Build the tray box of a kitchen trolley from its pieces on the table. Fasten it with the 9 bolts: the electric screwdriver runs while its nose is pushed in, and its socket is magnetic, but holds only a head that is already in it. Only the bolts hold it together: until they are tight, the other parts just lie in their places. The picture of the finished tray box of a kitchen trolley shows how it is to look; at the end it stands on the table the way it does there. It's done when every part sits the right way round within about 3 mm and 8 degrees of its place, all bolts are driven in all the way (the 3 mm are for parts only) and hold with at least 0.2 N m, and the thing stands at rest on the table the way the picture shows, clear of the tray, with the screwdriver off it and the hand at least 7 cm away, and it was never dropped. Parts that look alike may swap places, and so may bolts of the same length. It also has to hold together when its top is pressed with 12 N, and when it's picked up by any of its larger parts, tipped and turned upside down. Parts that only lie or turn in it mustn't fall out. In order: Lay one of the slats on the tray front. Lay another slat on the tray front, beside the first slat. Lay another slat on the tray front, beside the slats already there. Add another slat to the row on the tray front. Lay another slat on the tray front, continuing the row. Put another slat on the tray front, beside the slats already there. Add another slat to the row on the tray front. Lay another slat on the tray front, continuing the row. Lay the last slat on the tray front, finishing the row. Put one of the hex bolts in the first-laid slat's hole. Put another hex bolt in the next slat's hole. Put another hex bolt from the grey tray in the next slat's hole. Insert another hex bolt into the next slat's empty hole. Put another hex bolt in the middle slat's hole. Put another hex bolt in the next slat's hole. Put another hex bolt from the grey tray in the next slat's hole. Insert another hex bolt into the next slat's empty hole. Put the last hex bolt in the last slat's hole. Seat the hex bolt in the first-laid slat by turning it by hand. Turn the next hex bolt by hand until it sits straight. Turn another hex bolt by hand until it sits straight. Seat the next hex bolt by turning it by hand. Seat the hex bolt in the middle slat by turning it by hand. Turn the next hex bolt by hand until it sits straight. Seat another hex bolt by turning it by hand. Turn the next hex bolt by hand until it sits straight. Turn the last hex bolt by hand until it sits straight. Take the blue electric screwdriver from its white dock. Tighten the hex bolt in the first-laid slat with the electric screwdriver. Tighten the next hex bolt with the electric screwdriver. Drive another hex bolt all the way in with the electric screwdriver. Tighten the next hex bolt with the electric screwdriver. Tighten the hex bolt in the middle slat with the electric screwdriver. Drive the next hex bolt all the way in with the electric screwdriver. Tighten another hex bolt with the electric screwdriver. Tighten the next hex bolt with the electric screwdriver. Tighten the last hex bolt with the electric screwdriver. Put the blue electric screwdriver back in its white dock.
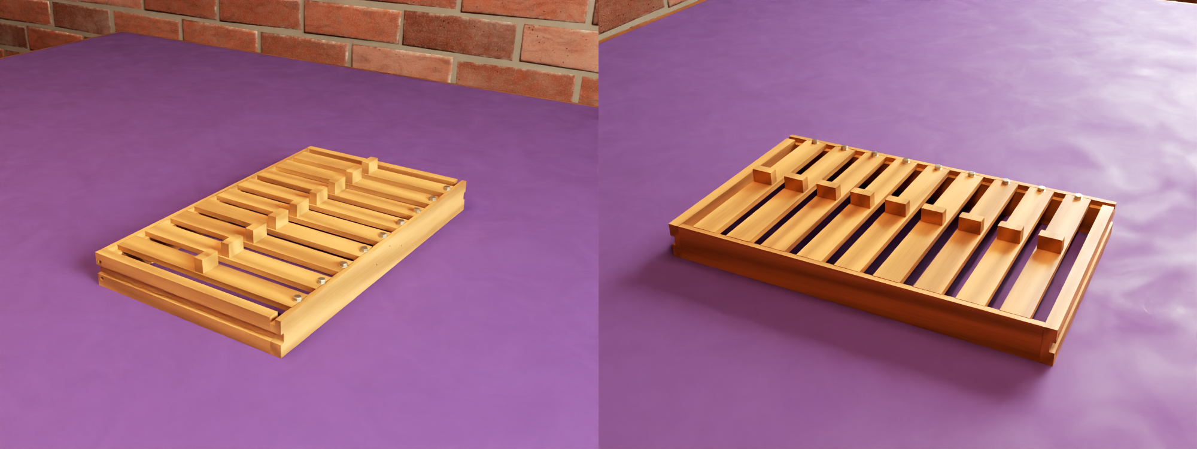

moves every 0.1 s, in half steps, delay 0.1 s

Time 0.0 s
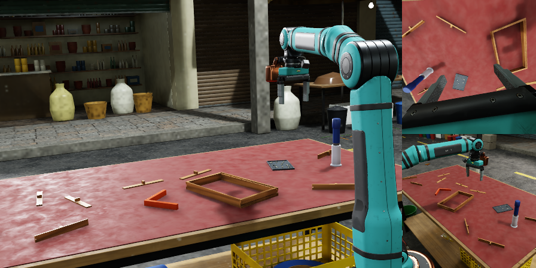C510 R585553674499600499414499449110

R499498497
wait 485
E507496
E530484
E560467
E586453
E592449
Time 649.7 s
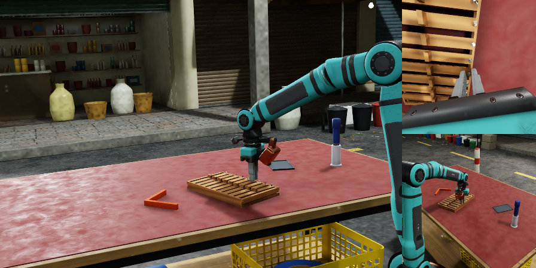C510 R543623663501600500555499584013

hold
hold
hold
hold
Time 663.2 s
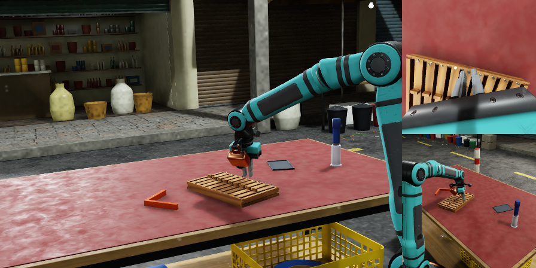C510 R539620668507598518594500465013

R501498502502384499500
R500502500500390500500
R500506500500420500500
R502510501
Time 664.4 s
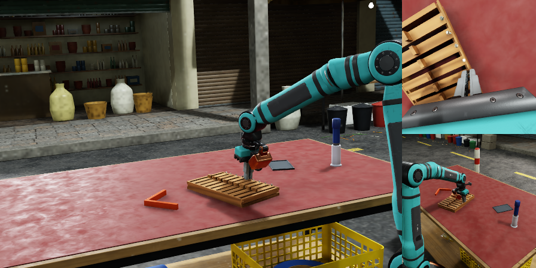C510 R538623669491598518590500544006

R501498498495498497500
R500498500487494494500
R499498502482490491500
R501500503480488490500
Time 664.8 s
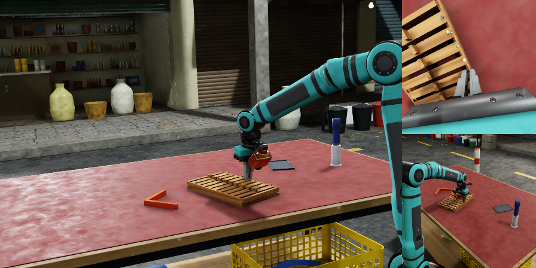C510 R538623669493599514589500546006

R501500503481488490500
R502500501483490490500
R502498501486492492500
R503498499493496496500
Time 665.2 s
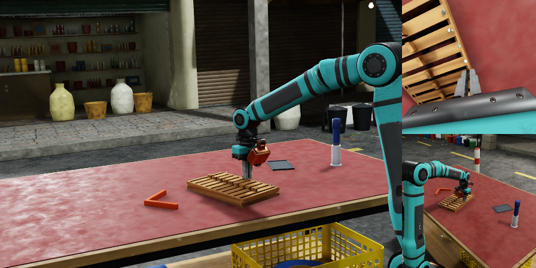C510 R538623669498600502585500552006

hold
R501498498
hold
hold
hold
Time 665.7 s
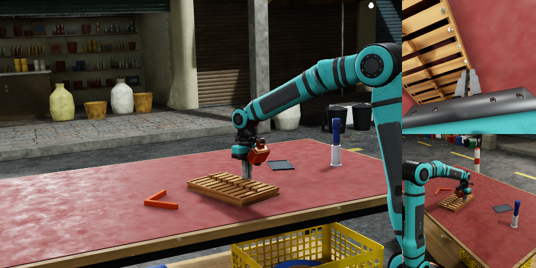C510 R538623669499600500585500553006

hold
hold
hold
hold
hold
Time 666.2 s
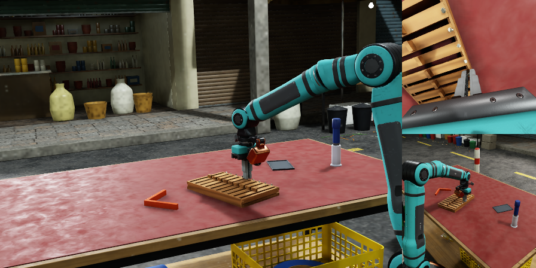C510 R538623669499600500585500553006

hold
hold
hold
hold
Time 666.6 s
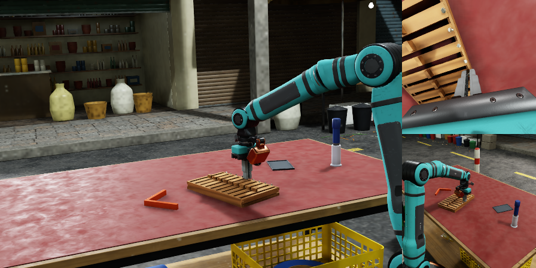C510 R538623669499600500585500553006

hold
hold
hold
hold
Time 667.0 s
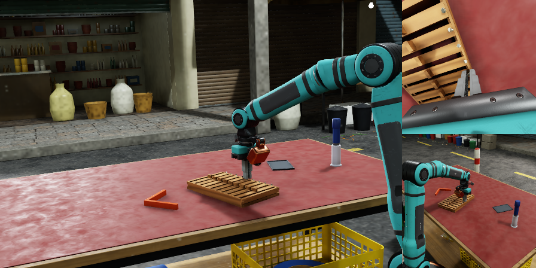C510 R538623669499600500585500553006

hold
hold
hold
hold
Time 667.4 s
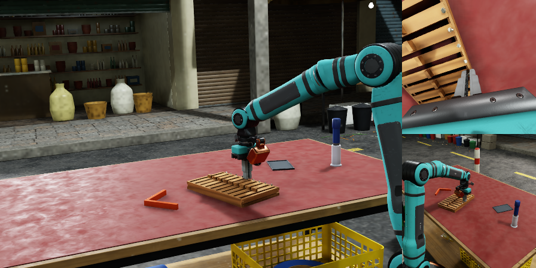C510 R538623669499600500585500553006

hold
hold
hold
hold
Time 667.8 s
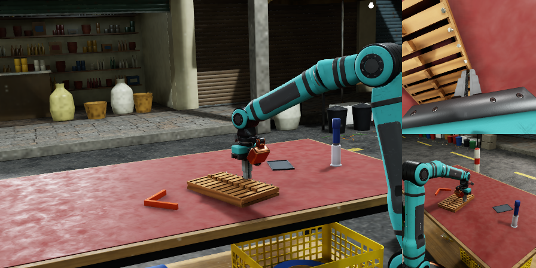C510 R538623669499600500585500553006

hold
hold
hold
hold
hold
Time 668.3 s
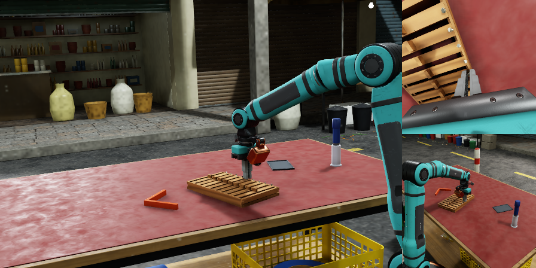C510 R538623669499600500585500553006

hold
hold
hold
hold
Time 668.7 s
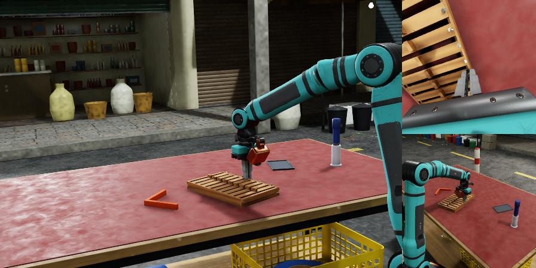C510 R538623669499600500585500553006

hold
R502498497
hold
R501500498
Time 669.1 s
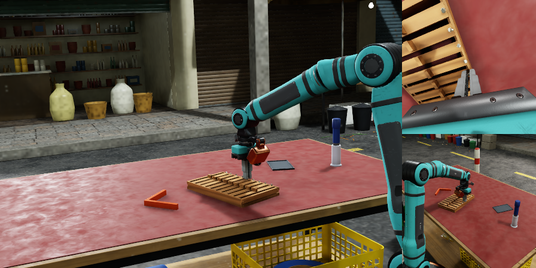C510 R538623669499600500585500553006

R503502499500502500500
R503502499500532500500
R501500498500574500500
R503500499500612500500
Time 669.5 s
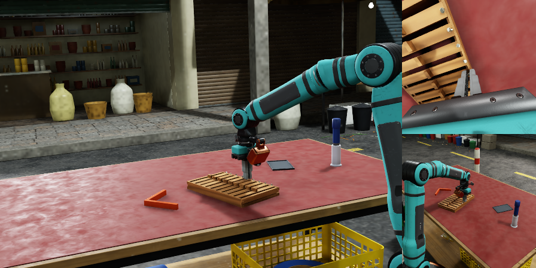C510 R538623669499600500587500549006

R503500499500628500500
R502500498500634500500
R502500498500636500500
R502500498500636502500
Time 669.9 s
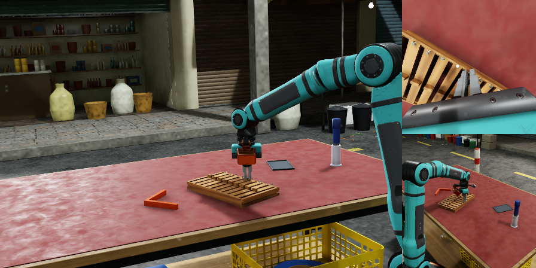C510 R538623669501600500598500479006

R503500497501636502500
R503502498501634502500
R503502497499636501500
R502502497499636502500
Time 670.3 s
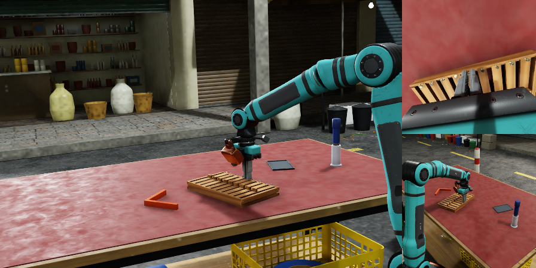C510 R538623669501600500549500413006

R501502498499636502500
R500502498500634500500
R500502498500634500500
R501502497500634500500
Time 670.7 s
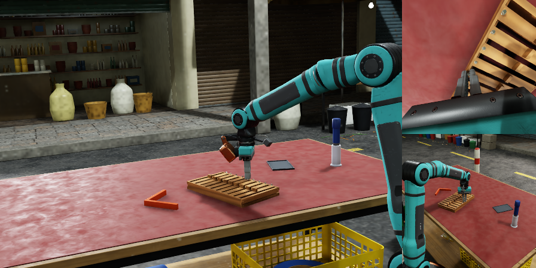C510 R538623669500600499468499405006

R501502497501636502500
R500502497501636501500
R501502498502636501500
R501502498500634500500
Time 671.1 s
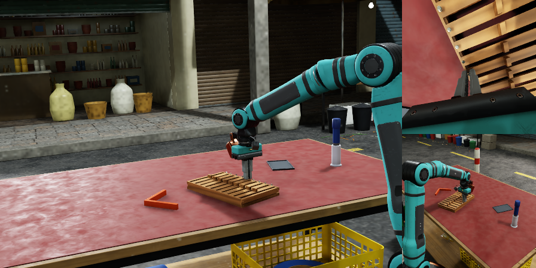C510 R538623669499600499408499460006

R500502498500634500500
R500502498500634500500
R500502498500632500500
R502502499500630500500
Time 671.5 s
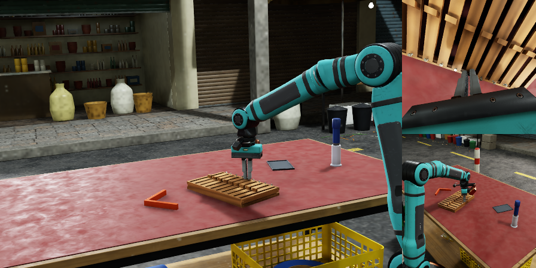C510 R538623669499600500409499541006

R502502499500630500500
R501502499499628501500
R501502498499628502500
R503502499499628502500
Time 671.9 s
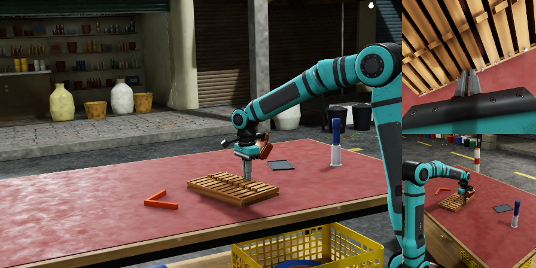C510 R538623669500600500466499594006

R502502498500630500500
R502502498500616500500
R501502498498576501500
R502502499498534501508
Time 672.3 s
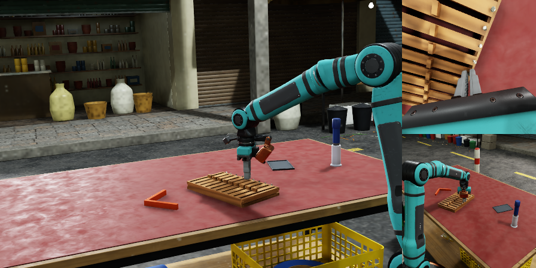C510 R538623669500600501543499590006

hold
hold
R502496499500500500500
hold
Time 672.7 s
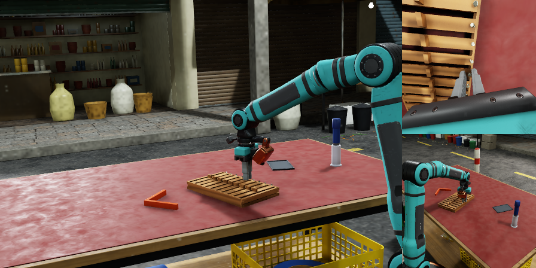C510 R538624669500600500556500583014

hold
R502498499
hold
hold
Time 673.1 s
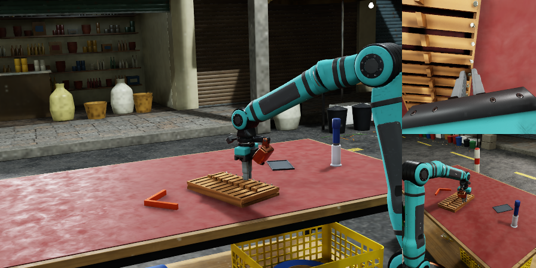C510 R538623669500600500556500583014

hold
hold
hold
hold
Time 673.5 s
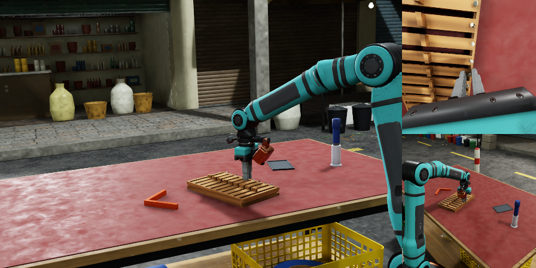C510 R538624669500600500556500583014

hold
hold
hold
hold
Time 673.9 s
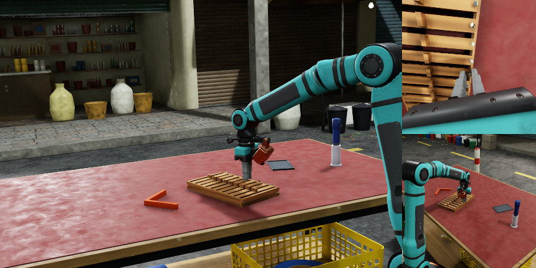C510 R538624669500600500556500583014

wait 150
R502494499
R502488499
R502482499500476500500
R502482499499436498500
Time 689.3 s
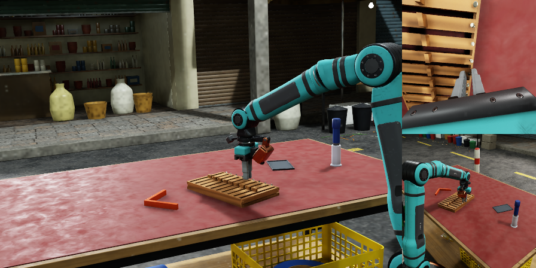C510 R538623669500600500555500583014

R501486502498398497500
R499492503500380496500
R497496505500376494500
R498498504501376492500
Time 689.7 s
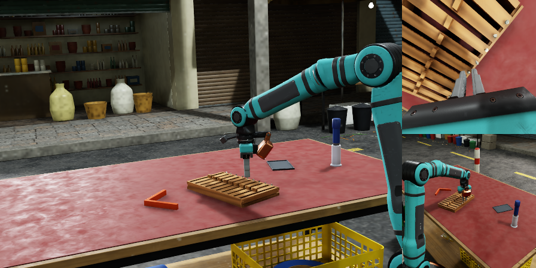C510 R538621669501600500498500600014

R497498506503376490500
R498496508505376491500
R496496507509376491500
R496496507511374493500
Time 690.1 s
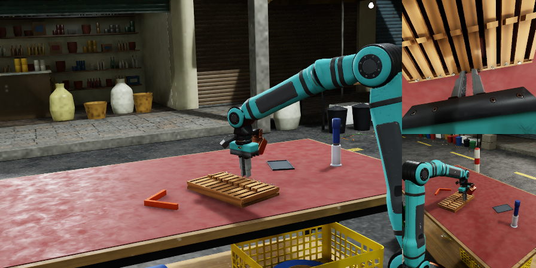C510 R537621671505600505428500570014

R495496507512374496500
R495496507514376497500
R494496508515378500500
R495494508512382503500
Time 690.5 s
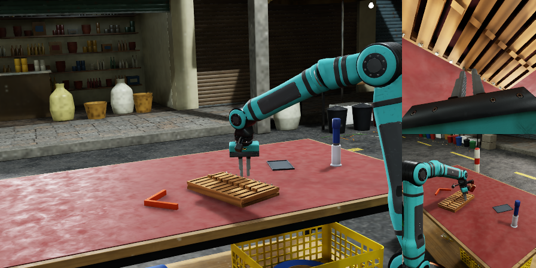C510 R536621672500599515400500499014

R495496508512386503500
R496496507509390505500
R497496505508394506500
R498496506506398509500
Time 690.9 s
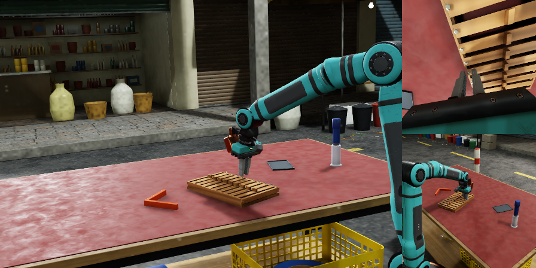C510 R535620674486598516425500434014

R499498504504400507500
R499498506503398508500
R499498503501398506500
R499498502500396506500
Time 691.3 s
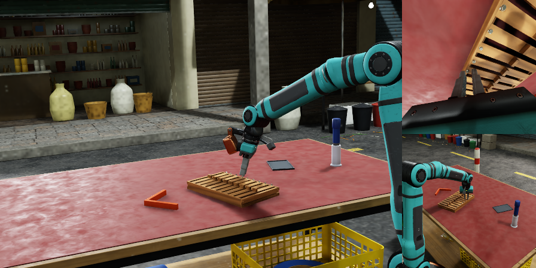C510 R534620675474596505479500402014

R498498502499388504500
R500502502498388502500
R502508500498420502500
R501512498497460501500
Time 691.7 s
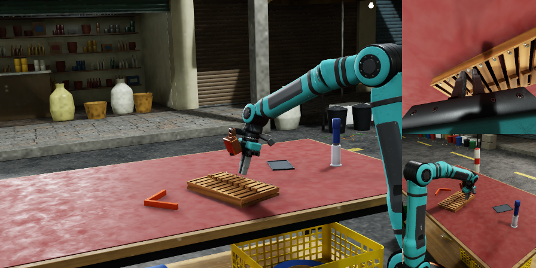C510 R534621675474596487544500410014

R501508498
R501506498
hold
R501500498500500500493
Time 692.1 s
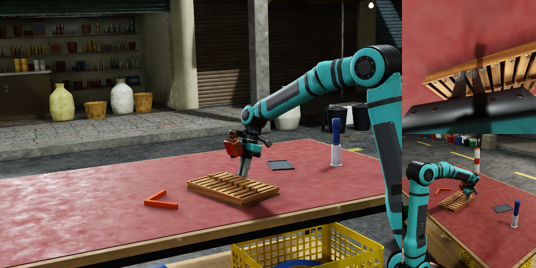C510 R534622675475595484553499415014

hold
hold
hold
R503498499503494499500
R501498498506466494497
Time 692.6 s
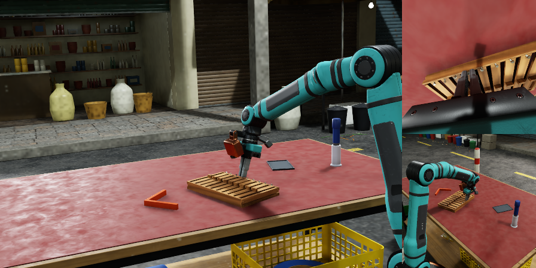C510 R534623675475595483553499415006

R500498500512432489500
R498498499516408484500
R499496499519400485507
R500496497521400488500
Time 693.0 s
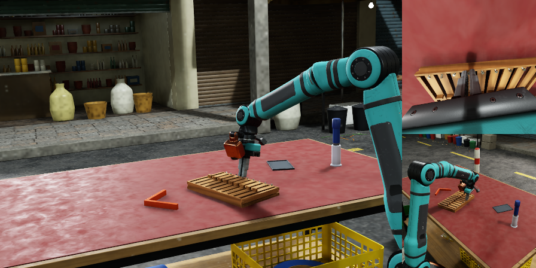C510 R534623675486598483578500438006

R501498497523400492500
R503498497526400495500
R502496498524400499500
R502496498516400501500
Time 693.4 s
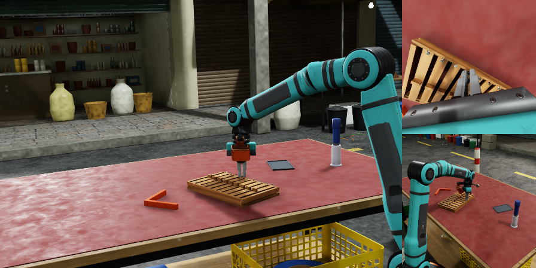C510 R534623675500600493600500496006

R502496498508406501500
R502498499502434501500
hold
hold
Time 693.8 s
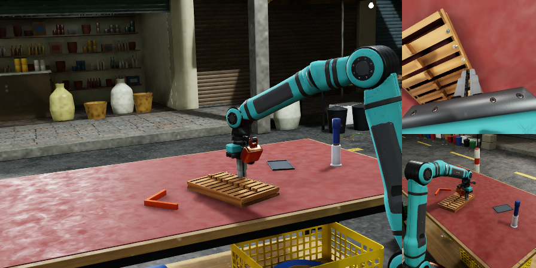C510 R534623675500600500587500550006

hold
hold
hold
hold
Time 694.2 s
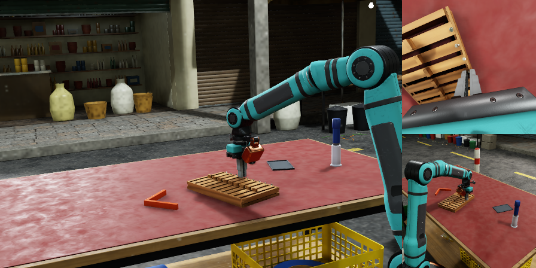C510 R534623675500600500585500553006

hold
hold
hold
hold
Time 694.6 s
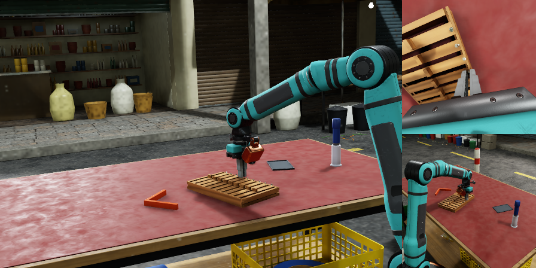C510 R534623675500600500585500553006

hold
hold
hold
hold
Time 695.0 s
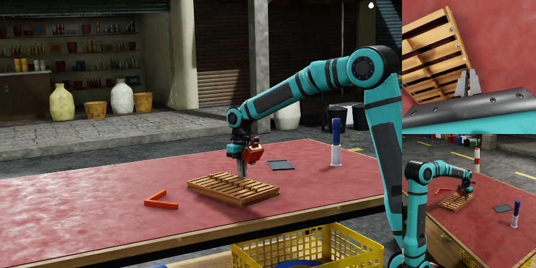C510 R534623675500600500585500553006

hold
hold
hold
hold
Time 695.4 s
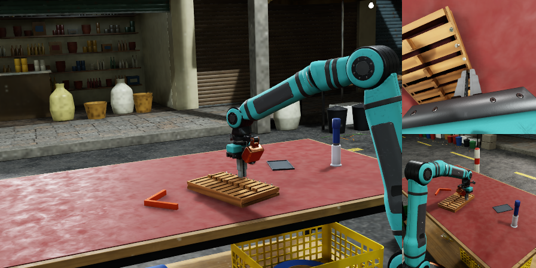C510 R534623675500600500585500553006

hold
hold
hold
hold
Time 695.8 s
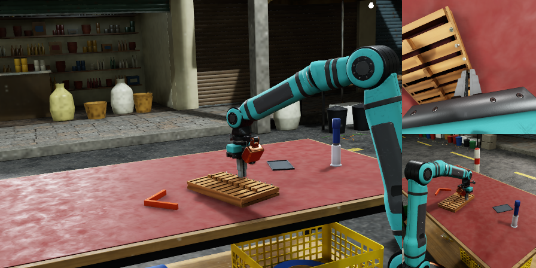C510 R534623675500600500585500553006

hold
hold
hold
hold
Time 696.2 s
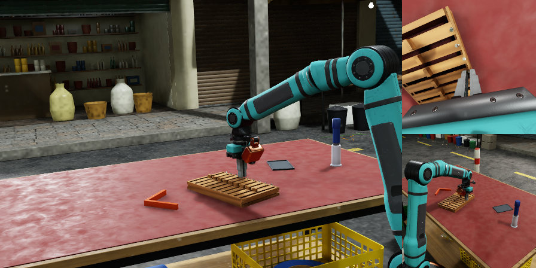C510 R534623675500600500585500553006

hold
hold
hold
hold
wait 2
